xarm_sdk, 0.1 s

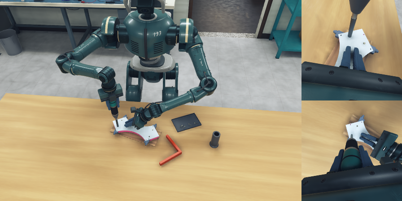R 452 -135 203, -1 0 -100, -48 88 0, 36. L 440 -82 48, -2 -77 -64, -100 3 0, 8. Base. Camera 1281 192 1123, -69 -11 -72, -12 99 -4
right.set_servo_cartesian([451.9, -134.9, 203.1, 179.8, -0.5, -151.3])
right.set_gripper_position(280)
left.set_servo_cartesian([440.3, -81.7, 47.7, 180.0, -50.4, -91.5])
left.set_gripper_position(63)
base.move(0.0, 0.0, 0.0)

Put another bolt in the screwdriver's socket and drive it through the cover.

right.set_servo_cartesian([451.9, -134.9, 214.7, 180.0, -0.4, -151.4])
right.set_gripper_position(204)
left.set_servo_cartesian([438.9, -80.3, 44.3, 179.5, -49.9, -91.1])
left.set_gripper_position(70)
base.move(0.0, 0.1, 0.0)
